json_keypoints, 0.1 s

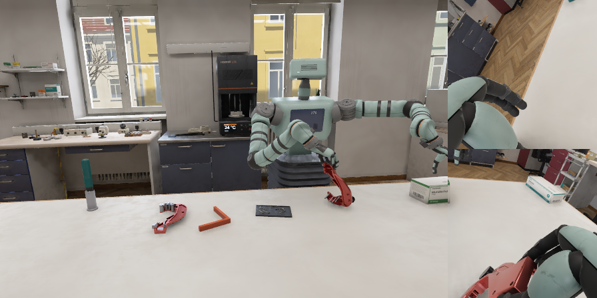R 490 -40 190, -25 36 -90, 82 58 0, 23, tips 13 13 104, 12 61 105, 5 37 53. L 550 420 158, 0 0 -100, -53 -84 0, 60, tips 13 -3 105, 17 -75 106, 3 -76 105. Base. Camera 1516 -539 515, -97 6 -22, 6 100 -3
{"right": {"points": [520.0, -82.6, 298.5, 472.8, -52.4, 190.2, 508.0, -27.5, 190.4], "thumb": [12.8, 13.5, 104.4], "index": [12.2, 60.9, 105.0], "middle": [5.3, 37.4, 53.0]}, "left": {"points": [550.4, 419.3, 278.2, 528.5, 386.0, 158.2, 571.3, 453.7, 158.3], "thumb": [12.8, -3.1, 104.5], "index": [17.4, -75.5, 105.6], "middle": [3.2, -76.0, 105.2]}, "base": [0.0, 0.0, 0.000]}

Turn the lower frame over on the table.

{"right": {"points": [529.7, -95.8, 284.5, 484.8, -56.0, 179.6, 507.5, -40.0, 179.7], "thumb": [14.7, 38.8, 98.3], "index": [16.6, 36.5, 97.3], "middle": [5.4, 36.9, 53.1]}, "left": {"points": [551.0, 419.5, 278.4, 529.1, 386.4, 158.3, 571.7, 453.7, 158.4], "thumb": [12.8, -2.9, 104.5], "index": [17.5, -75.3, 105.6], "middle": [3.3, -76.5, 105.0]}}
